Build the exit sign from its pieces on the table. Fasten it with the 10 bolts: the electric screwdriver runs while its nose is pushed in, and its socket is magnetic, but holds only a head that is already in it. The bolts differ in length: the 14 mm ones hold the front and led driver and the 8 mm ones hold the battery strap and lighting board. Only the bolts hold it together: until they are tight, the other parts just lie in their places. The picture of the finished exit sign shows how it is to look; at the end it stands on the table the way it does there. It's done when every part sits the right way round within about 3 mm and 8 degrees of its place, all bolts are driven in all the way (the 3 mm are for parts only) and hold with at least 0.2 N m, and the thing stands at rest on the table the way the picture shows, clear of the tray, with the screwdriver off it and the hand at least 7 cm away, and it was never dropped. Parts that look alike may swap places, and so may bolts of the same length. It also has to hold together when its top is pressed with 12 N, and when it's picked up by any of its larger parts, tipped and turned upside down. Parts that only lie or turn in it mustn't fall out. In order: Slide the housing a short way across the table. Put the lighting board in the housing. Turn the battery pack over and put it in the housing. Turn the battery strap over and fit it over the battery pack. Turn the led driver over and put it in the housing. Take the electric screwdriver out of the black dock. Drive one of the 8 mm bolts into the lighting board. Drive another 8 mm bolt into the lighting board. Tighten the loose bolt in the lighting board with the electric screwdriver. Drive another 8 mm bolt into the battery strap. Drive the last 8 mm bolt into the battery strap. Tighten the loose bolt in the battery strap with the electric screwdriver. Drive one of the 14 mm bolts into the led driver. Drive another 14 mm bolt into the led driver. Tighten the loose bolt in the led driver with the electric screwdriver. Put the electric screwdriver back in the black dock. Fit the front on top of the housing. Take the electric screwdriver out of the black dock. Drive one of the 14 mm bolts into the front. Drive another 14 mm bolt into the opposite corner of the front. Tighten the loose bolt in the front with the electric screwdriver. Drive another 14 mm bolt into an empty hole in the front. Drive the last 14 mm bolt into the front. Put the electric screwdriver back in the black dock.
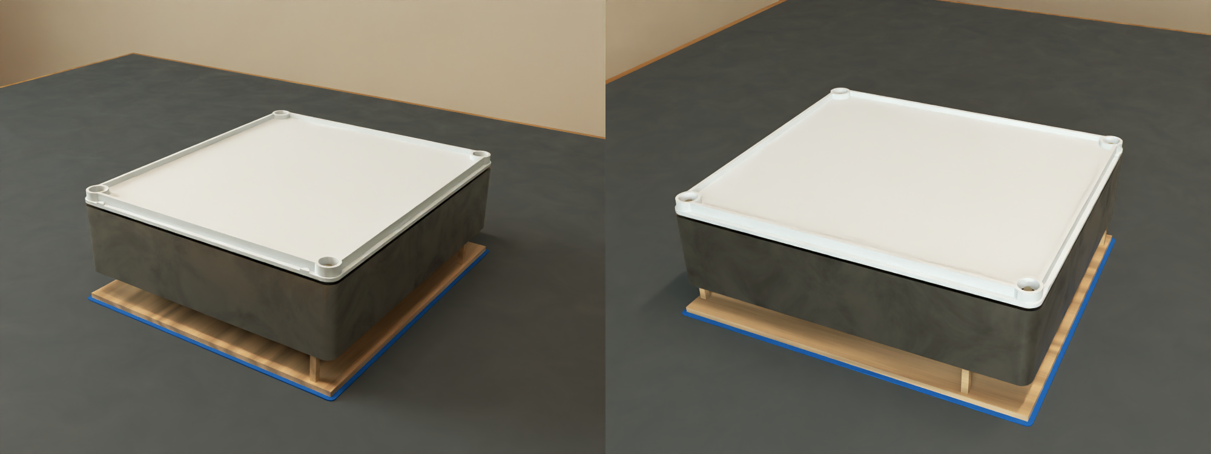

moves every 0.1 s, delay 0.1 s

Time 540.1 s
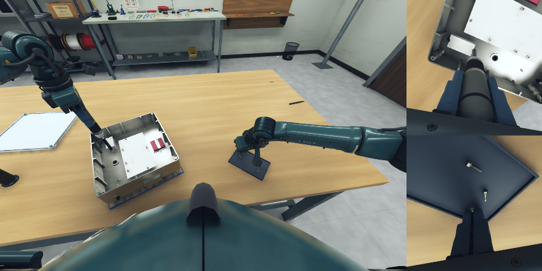C548 R543629344494595532402501480002e609556289 L407581337502600501564500423030e374537269 E500548

L501503500
L501502500
hold
hold
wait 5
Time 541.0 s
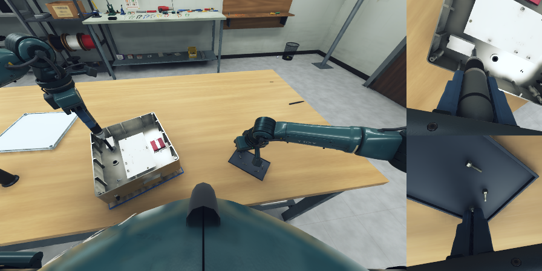C548 R543629344494595532402501480002e609556289 L407582337501600501564500423030e375538269 E500548

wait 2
L499500500
L499498501
L498498501
hold
L499500500
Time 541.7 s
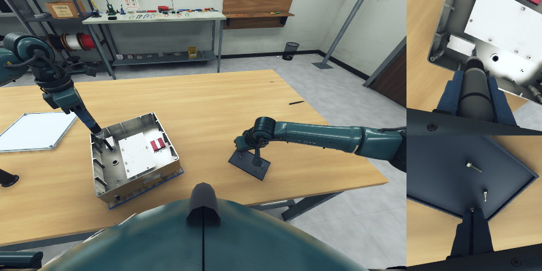C548 R543629344494595532402501480002e609556289 L407582337502600501564500423030e375538269 E500548

L500501500
hold
hold
hold
hold
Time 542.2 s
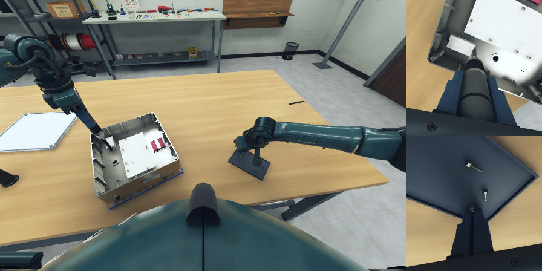C548 R543629344494595532402501480002e609556289 L407582337501600501564500423030e374538269 E500548

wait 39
L500502500
L499504500
L499506500
hold
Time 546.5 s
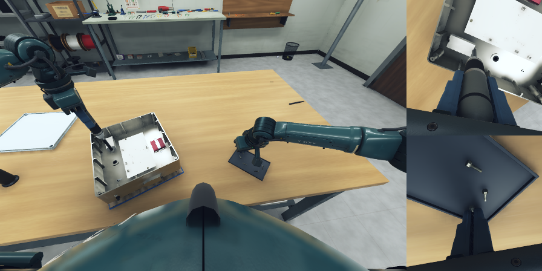C548 R543629344494595532402501480002e609556289 L407582337502600501564500423030e374538269 E500548

L500505500
hold
hold
hold
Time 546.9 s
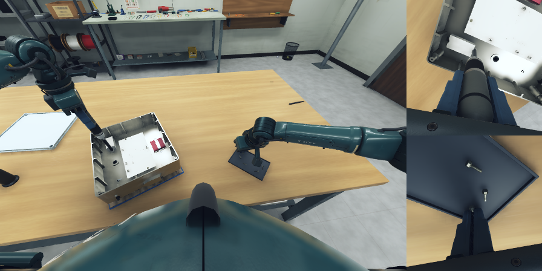C548 R543629344494595532402501480002e609556289 L407583337502600501564500423030e374538269 E500548

hold
hold
hold
hold
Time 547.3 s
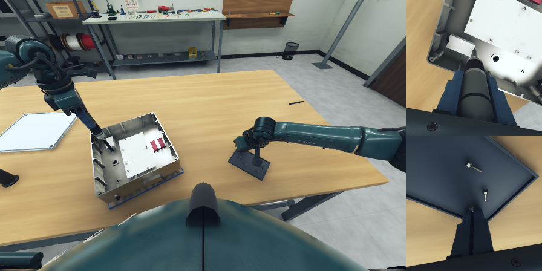C548 R543629344494595532402501480002e609556289 L407583337502600501564500423030e374538269 E500548

hold
hold
hold
hold
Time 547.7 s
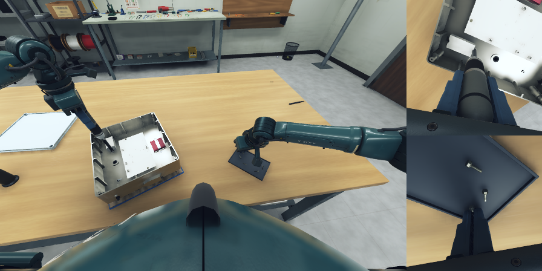C548 R543629344494595532402501480002e609556289 L407583337502600501564500423030e374538269 E500548

hold
hold
hold
L500503500
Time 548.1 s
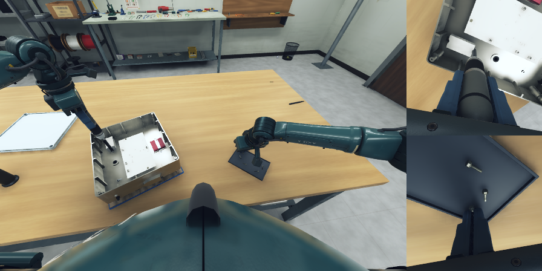C548 R543629344494595532402501480002e609556289 L407583337502600501564500423030e374538269 E500548

L500501500
L500499500
hold
hold
